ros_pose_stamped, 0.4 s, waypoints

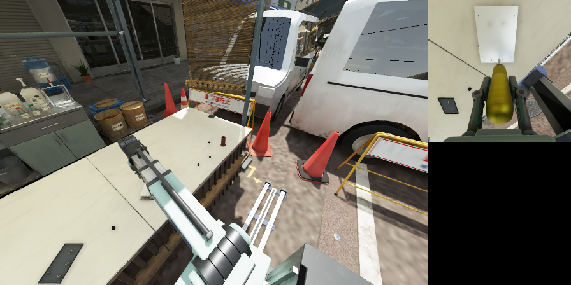R 619 -81 226, 0 -1 -100, -77 -63 1, 35. Base. Head -54 39. Camera 6 100 871, 46 -63 -63, -81 -59 0
pose: {position: {x: 0.6194, y: -0.0808, z: 0.2257}, orientation: {x: 0.904, y: -0.428, z: 0.002, w: 0.005}}
gripper: {position: 0.0351}
base: {forward: 0.0000, left: 0.0000, turn_left: 0.000}
head: {pan: -0.942, tilt: 0.679}

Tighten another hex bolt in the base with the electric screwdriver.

pose: {position: {x: 0.6397, y: -0.0542, z: 0.2281}, orientation: {x: 0.904, y: -0.428, z: 0.011, w: 0.010}}
gripper: {position: 0.0000}
base: {forward: 0.0000, left: 0.0002, turn_left: 0.000}
